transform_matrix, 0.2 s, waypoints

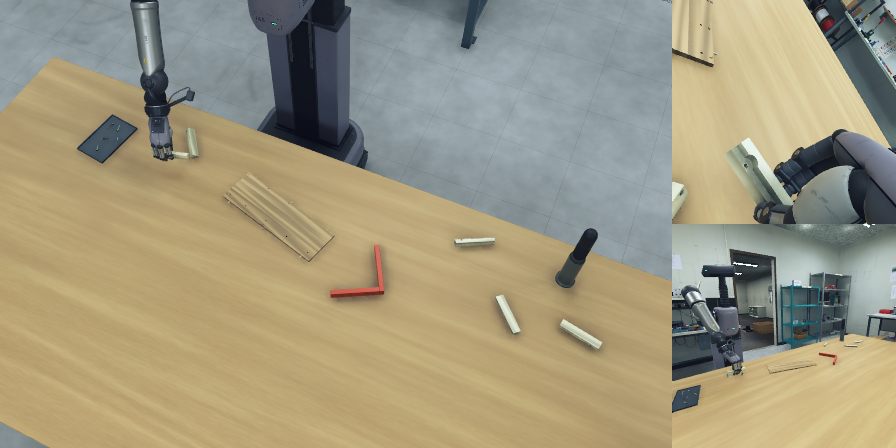R 555 -83 59, -1 1 -100, 90 43 0, 10, tips 12 26 104, 18 50 106, 3 48 105, -11 45 102. Base. Camera 1412 829 1552, -48 -23 -85, -42 91 -1
matrix: -0.430 0.903 -0.006 0.555 0.903 0.430 0.006 -0.083 0.008 -0.003 -1.000 0.059; gripper: 0.010; thumb: 0.012 0.026 0.104; index: 0.018 0.050 0.106; middle: 0.003 0.048 0.105; ring: -0.011 0.045 0.102
base: 0.000 0.000 0.000

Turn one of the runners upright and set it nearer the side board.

matrix: -0.036 0.999 0.003 0.485 0.999 0.036 -0.001 -0.025 -0.001 0.003 -1.000 0.061; gripper: 0.000; thumb: 0.011 0.038 0.101; index: 0.017 0.043 0.103; middle: 0.003 0.047 0.104; ring: -0.010 0.043 0.101
